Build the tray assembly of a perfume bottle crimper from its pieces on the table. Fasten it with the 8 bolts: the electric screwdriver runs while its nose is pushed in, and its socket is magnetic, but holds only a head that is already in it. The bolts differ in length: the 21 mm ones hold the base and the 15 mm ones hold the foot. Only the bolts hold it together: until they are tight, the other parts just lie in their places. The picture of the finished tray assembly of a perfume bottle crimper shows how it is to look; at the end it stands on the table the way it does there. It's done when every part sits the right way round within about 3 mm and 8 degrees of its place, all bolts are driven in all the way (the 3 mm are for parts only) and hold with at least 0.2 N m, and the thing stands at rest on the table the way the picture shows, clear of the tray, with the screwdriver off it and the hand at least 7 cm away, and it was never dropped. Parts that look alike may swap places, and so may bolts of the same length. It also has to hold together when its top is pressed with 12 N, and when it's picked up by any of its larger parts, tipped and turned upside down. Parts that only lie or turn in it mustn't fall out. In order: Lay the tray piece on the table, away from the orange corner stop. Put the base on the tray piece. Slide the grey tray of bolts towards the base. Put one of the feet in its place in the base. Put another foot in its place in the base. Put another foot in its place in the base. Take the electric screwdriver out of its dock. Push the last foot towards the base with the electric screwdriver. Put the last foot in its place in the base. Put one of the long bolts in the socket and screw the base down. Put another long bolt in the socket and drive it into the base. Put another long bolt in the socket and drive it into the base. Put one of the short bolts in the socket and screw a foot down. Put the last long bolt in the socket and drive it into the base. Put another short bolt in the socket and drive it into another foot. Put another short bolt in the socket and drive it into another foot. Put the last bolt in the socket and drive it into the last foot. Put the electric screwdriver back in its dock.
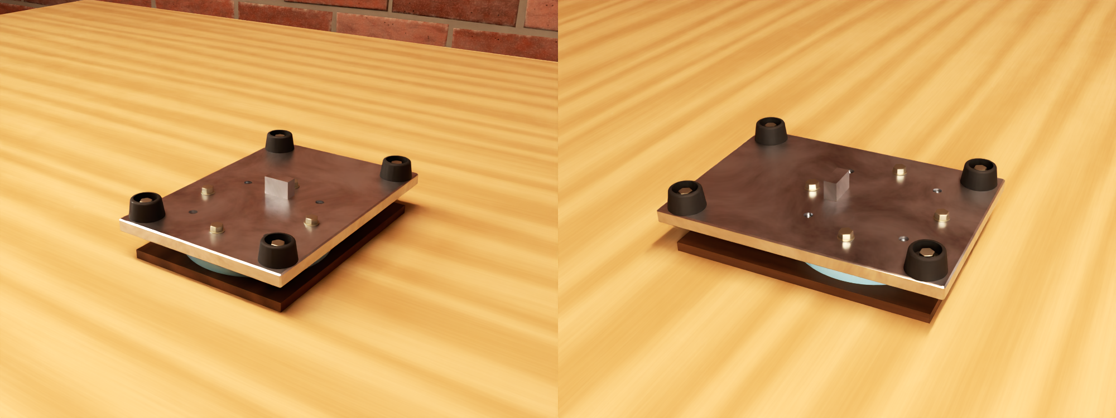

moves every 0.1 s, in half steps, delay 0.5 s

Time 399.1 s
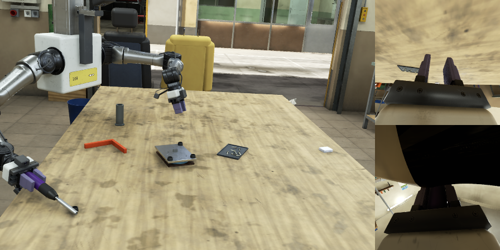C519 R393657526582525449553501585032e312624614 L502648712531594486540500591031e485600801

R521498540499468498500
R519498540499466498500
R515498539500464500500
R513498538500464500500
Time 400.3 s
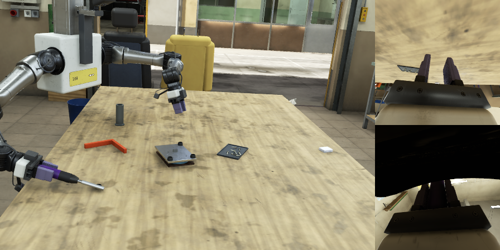C519 R399657546597525501499501600032e316626613 L502648712531594486540500591031e485600801

hold
hold
hold
hold
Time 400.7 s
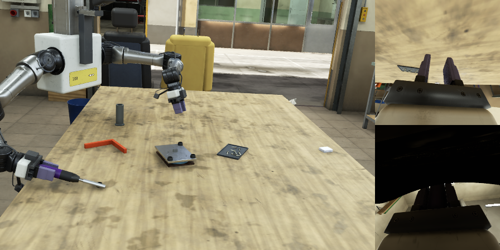C519 R399657547597525503496501600032e316626613 L502648712531594486540500591031e485600801

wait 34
R500496498
R500494492
R501486488
R502468490
R502450492
R499440496
R500444498
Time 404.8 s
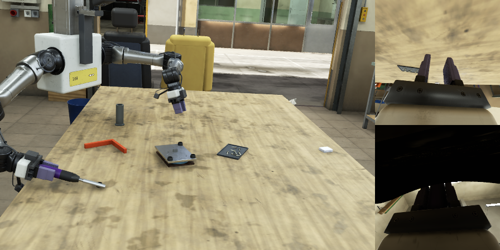C519 R399657547597525503496501600032e317626613 L502648712531594486540500591031e485600801

R500458500
R501472502500498500500
R505482512496492499500
R508484525490482498500
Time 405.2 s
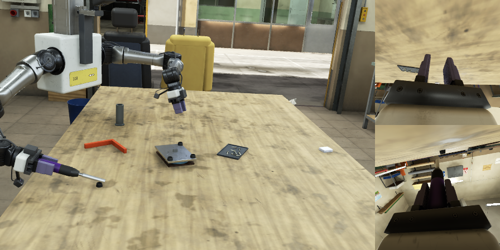C519 R400648545597525503496501600032e316621612 L502648712531594486540500591031e485600801

R516478545484470498500
R520470561478460499500
R520466569474454498500
R520466569474452498500
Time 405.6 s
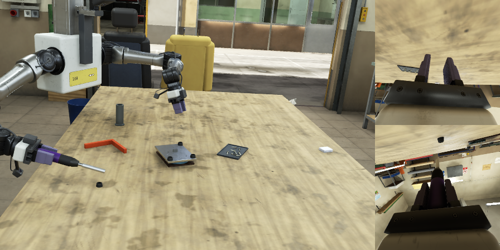C519 R400642546596526505494502600032e314618611 L502648712531594486540500591031e485600801

R520468569472454497500
R520468569470454495500
R518470568470454497500
R519470566470454497500
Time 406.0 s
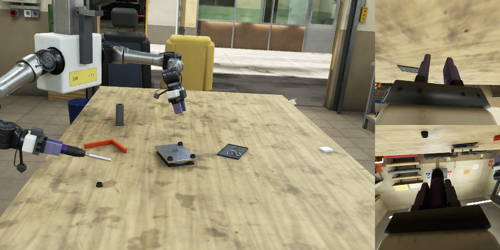C519 R404636558592528527468517593032e315616611 L502648712531594486540500591031e485600801

R519470564468456496500
R520470563468456496500
R520470561468456496500
R520470561468456496500
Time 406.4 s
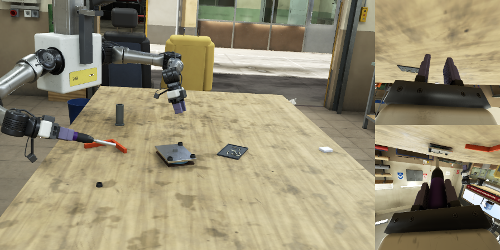C519 R408630572579535550440536571032e318615610 L502648712531594486540500591031e485600801

R520472561466458498500
R519472558466460498500
R517472558466460498500
R517470558465460500500
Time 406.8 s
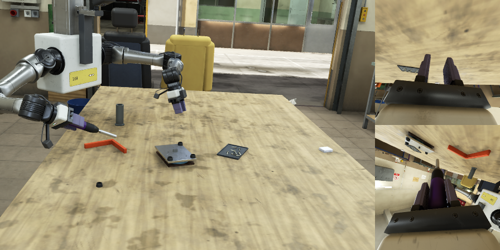C519 R412624585562548563422550538032e323615608 L502648712531594486540500591031e485600800

R519470558463460499500
R519470556463460499500
R519470556463462501500e548484496
R520468554460464502500e545470495
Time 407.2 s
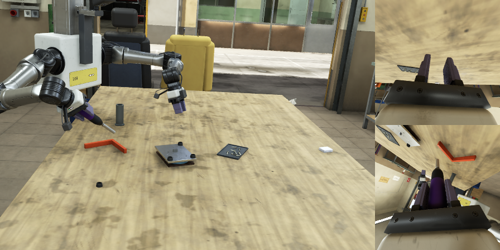C519 R416619598542564564417556499032e330614607 L502648712531594486540500591031e485600800

R520468554460466502500e542458496
R520468554460466504500e544450497
R521470555459466506500e548446499
R520468554459468506500e551446502
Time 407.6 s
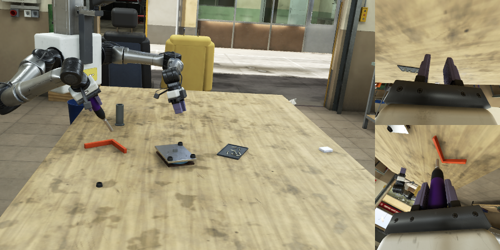C519 R420612610524581553422549460032e339611606 L502648712531594486540500591031e485600800

R521466555459470506500e550438504
R519472548463474507500e548444508
R514476536472480505500e537454507 Le500506500
R509486523483488504500
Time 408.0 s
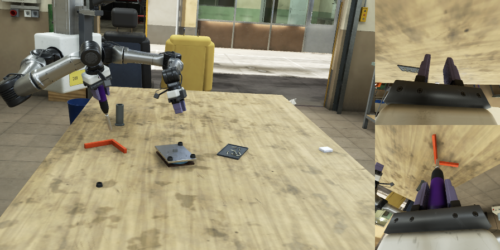C519 R425606622510595530435529430032e349602606 L502648712531594486540500591031e485600800

hold
R500492502
hold
hold
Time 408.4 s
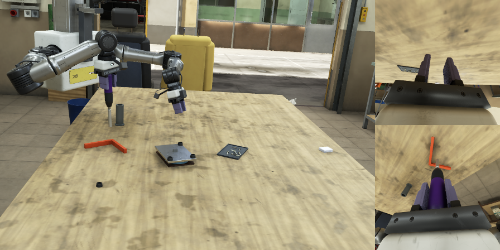C519 R429600632502600504449505414032e358590607 L502647712532594486540500591031e485599800

hold
R500496500 L500498500
R500486500 L500488500
R502470500e502472500 L500472500e500472500
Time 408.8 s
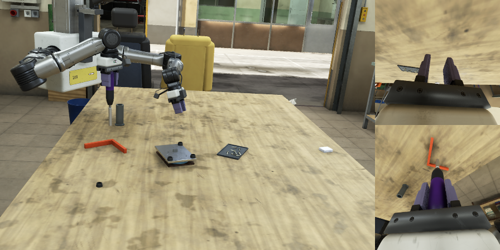C519 R429600634501600501451502413032e360589607 L502648712531594486541500591031e485600801

R502456500e500454500 L500458498e500454500
R500444498e498442500 L502446499e500442500
R500440498e500438500 L500442498e500440500
R500434500e500434500 L500436500e500436500
R500434500e502434500 L500436500e498436500
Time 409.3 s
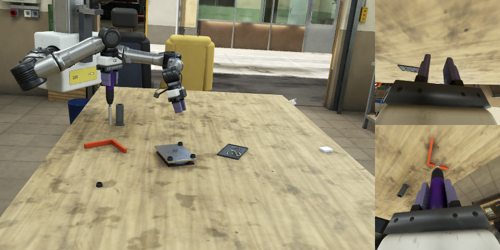C519 R429597634501600502451502413032e360587607 L502645712531594486540500591031e485598801

R500438500e500438498 L500440500e498440500
R500448500e500448498 L500448498e498448500
R500458500e502460499 L500462500
R500474500 L500476500
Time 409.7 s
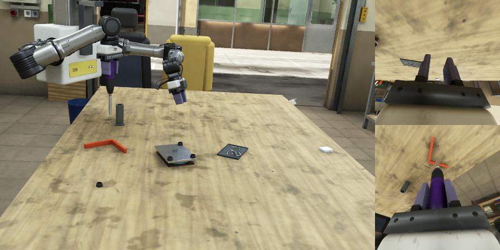C519 R429584634501600502451502413032e360574607 L502633712531594486540500591031e485585801

hold
R500498500
hold
hold
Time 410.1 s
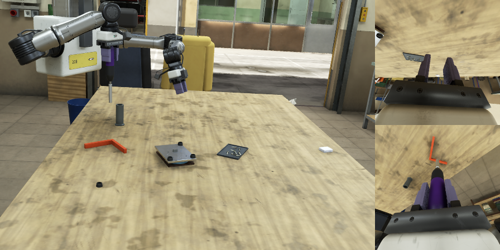C519 R429573634501600502451502413032e360563608 L502621712531594486541500591031e486573800

hold
hold
B500500499
B501501496
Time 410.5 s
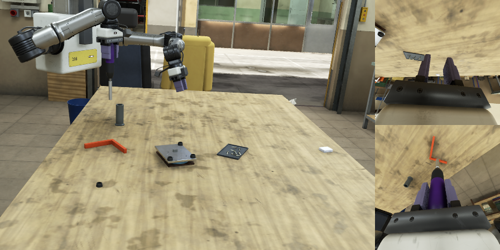C519 R429572634501600502451502413032e360563608 L502620712531594486540500591031e486573801

B502501489
B503501482
B504502475
B505504468
B507505461
B508505455
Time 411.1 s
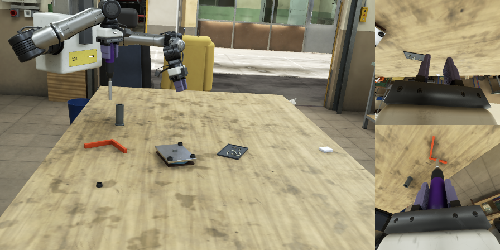C519 R428572633501600502450502413032e359563608 L502620711531594486541500591031e487572799

B509506450
B510507444
B511509438
B511511433
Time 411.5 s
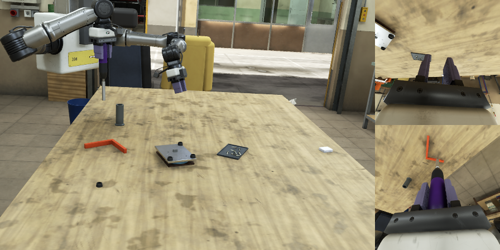C519 R420572628501600501443502418032e348563608 L500620700530594483548500587031e492572787

B512512430
R500498500500498502500 B513513426
B513515422
R500496498500500500500 B512517419
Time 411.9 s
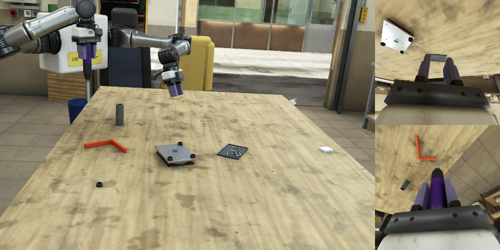C519 R405572620501600501431502427032e329563612 L495620679527594479561500579031e501573765

B511518417
B511519415
R500498500 B510520414
B509522413
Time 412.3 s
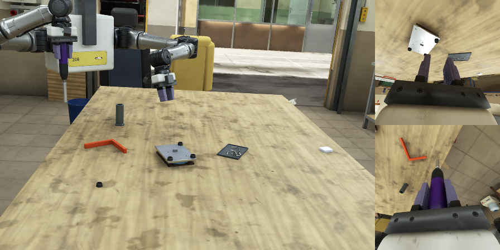C519 R383572615501600501418501443032e307563623 L483620653522594474577500564031e507572735

B508522413
B506522413
B504522415
B503522417
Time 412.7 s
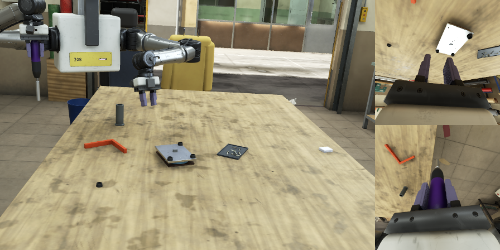C519 R357572616501600501406501465032e285563644 L463620629515594469590500544031e507572703

B502521419
B500519422
B499518425
B498517429
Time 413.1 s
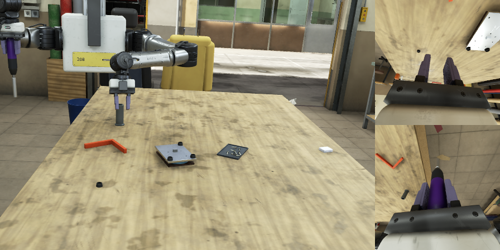C519 R332572627501600500401501490032e270563673 L438620612507594466598500519031e499572673

B497516433
B497514438
B497512443
B497510449
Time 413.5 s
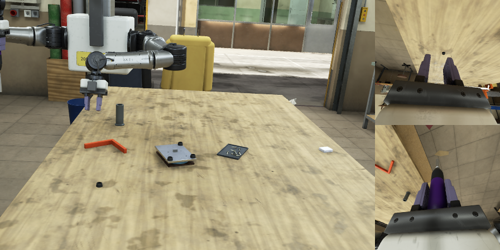C519 R312572645501600500401501514032e262563703 L411620605499594466600500496031e486572651

B497509455
B497507461
B497506468
B498505475
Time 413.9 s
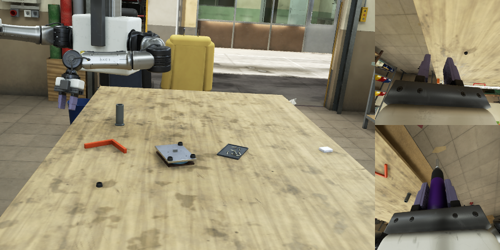C519 R298572664501600500405501532032e260563730 L389620606492594467597500476031e471572637

B498503481
B499502488
hold
hold
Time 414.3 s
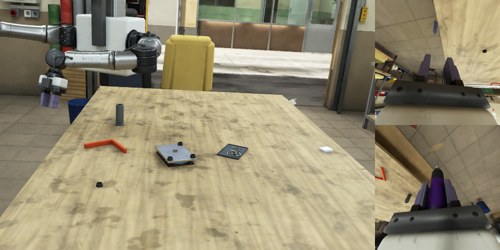C519 R291572679501600499410501544032e262563747 L373620610488594468593500464031e459572630

hold
hold
hold
hold
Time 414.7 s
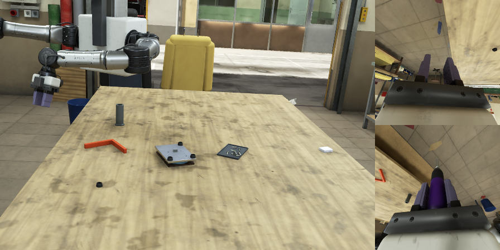C519 R289572685501600499413501549032e262563753 L367620612486594469591500460031e455572628

hold
hold
hold
hold
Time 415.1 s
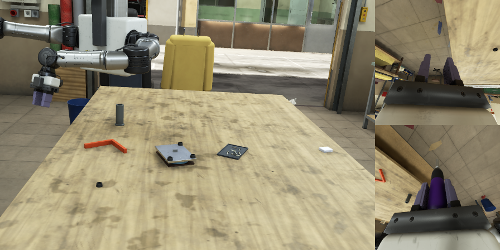C519 R289572684501600499413501549032e262563753 L367620612486594469592500460031e456572628

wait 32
L500500498
L505502495500498500500
L513506489500496500505
R500498498 L527514476500490500500
L543522461500486500503
L558530450500480500500
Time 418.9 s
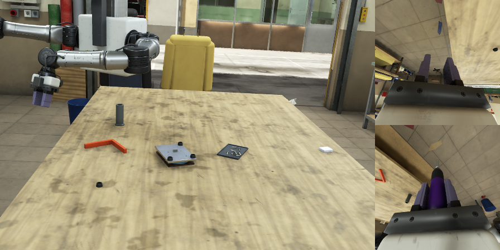C519 R289572684501600499413501549032e262563753 L367620611486594469591500460031e456572628

L570534441500476500500
L573536438500474500500e547512503
Re500500500 L573536438500474500503
L571534437500476500500
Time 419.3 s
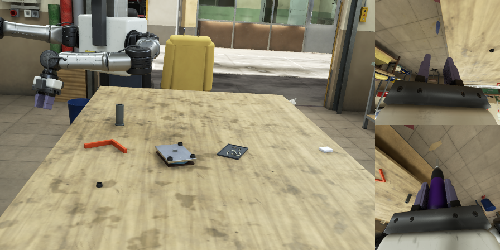C519 R289572684501600499413501549032e263563753 L373623607488594468594500466033e460574628

L571532437500476500500
L573538438500474500500
L575536438498474500500
L573536438498476500500
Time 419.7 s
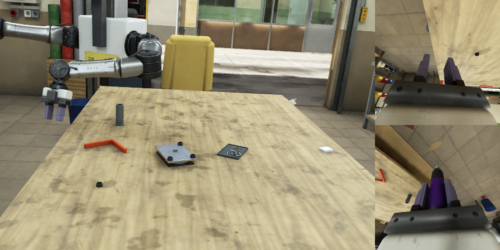C519 R289573684501600500413501549032e263563752 L388631594494594467599500483034e469577629

L571534437500476500500
L571534439500474500500
L571536439500474500500
L573536440498474500500e501512502
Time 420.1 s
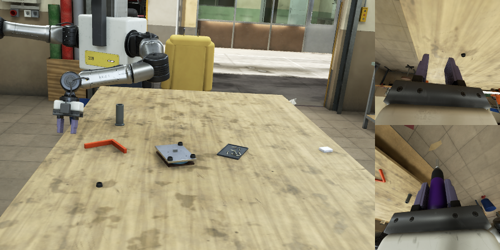C519 R289572684501600499413501549032e263563753 L403638581501594466600500502037e476580631

L571536439498476500500
L565532444500478500500
L557532452500480500500
L537528468498486500500
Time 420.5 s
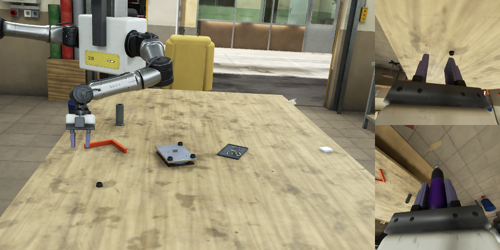C519 R289572684501600499413501549032e263563753 L419646567507594467598500520037e479584632

L516526483
L501516496
L498506500
hold
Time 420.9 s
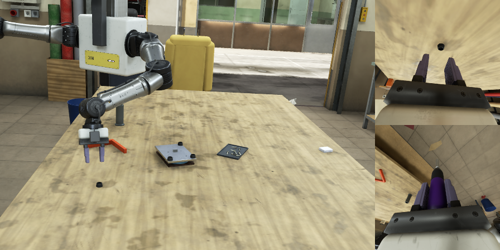C519 R289572684501600499413501549032e262562753 L433653556513594469593500537037e477588632

hold
hold
hold
hold
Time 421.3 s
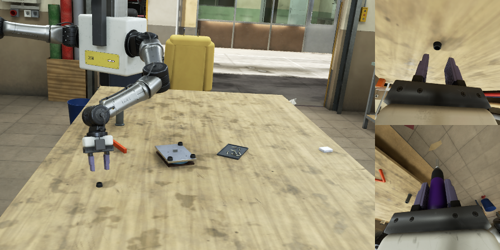C519 R289572684501600499413501549032e262562753 L435657553514594468592500539037e475590632

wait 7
L499506498
L499514496500500500496
L502526492
L502538490502500500494
L503540488500500502504
L503534488
L504526491500500500500
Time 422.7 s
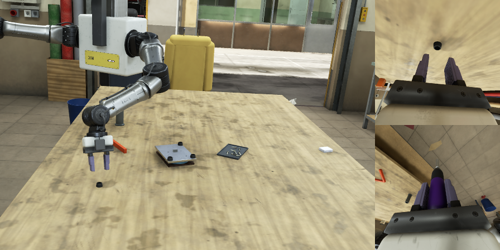C519 R289572684501600499413501549032e262562753 L435658553514594468592500539037e474591632

L502518492
L501510494
hold
hold
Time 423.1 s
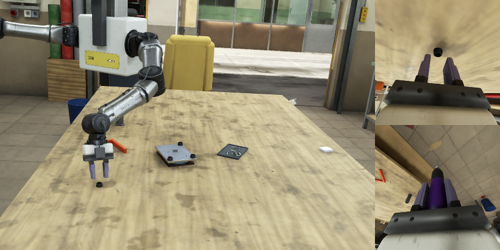C519 R289572684501600499413501549032e262562753 L436665551513594468592501539031e470595632

L500500500500500500469
hold
hold
hold
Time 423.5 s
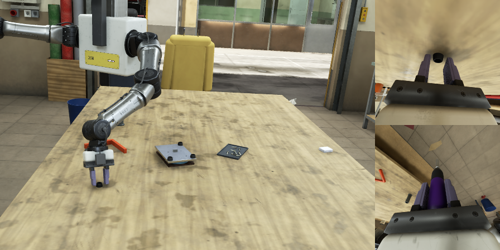C519 R289572684501600499413501549032e262562753 L436668550513594469592500539031e467597633

hold
hold
hold
hold
hold
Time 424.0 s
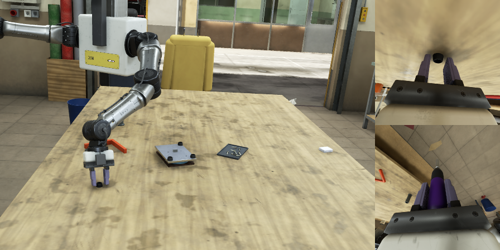C519 R289572684501600499413501549032e262562753 L437668550513594469592500539023e467597633

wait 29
L500494500
L500484500
L500466502e520474495
L496444507
L491436527
L482448555
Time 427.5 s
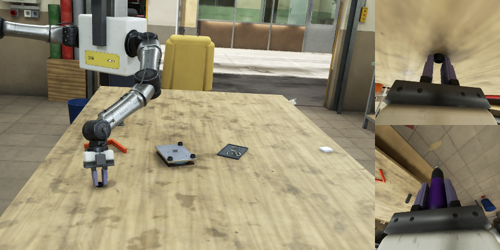C519 R289572684501600499413501549032e262563753 L437668550513594469592500539019e467597633

L476462581
L473470590
L473472590
L472474588e537480509
